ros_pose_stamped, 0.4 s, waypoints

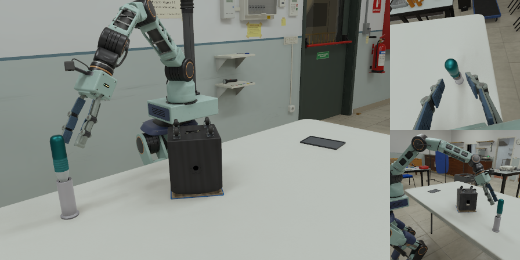R 455 -617 968, 15 -55 -82, -97 -26 0, 60. Base. Camera 1321 -838 1216, -79 55 -28, 59 81 -5
pose: {position: {x: 0.4548, y: -0.6167, z: 0.9677}, orientation: {x: 0.758, y: -0.581, z: 0.235, w: 0.180}}
gripper: {position: 0.0602}
base: {forward: 0.0000, left: 0.0000, turn_left: 0.000}

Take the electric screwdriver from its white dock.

pose: {position: {x: 0.4548, y: -0.6218, z: 0.9627}, orientation: {x: 0.757, y: -0.580, z: 0.239, w: 0.182}}
base: {forward: 0.0000, left: 0.0009, turn_left: -0.001}
